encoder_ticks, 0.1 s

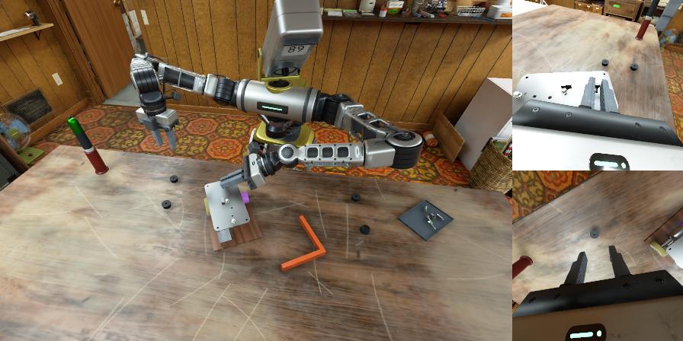R joints 134 60 -111 109 -65 100 46, 380 -280 173, 0 0 -100, 0 100 0, 41. L joints 101 40 -104 124 -142 23 53, 433 -48 121, 43 -82 -39, -90 -41 -12, 10. Torso joints 222. Base. Camera 871 215 635, -69 -25 -68, -34 94 -1
3570,2736,782,3285,1310,3185,2577,41,3193,2507,863,3457,429,2308,2650,10,222,0,0,2048

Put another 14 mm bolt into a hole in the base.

3570,2736,782,3285,1310,3185,2577,41,3186,2507,864,3455,424,2309,2650,0,222,0,0,2048
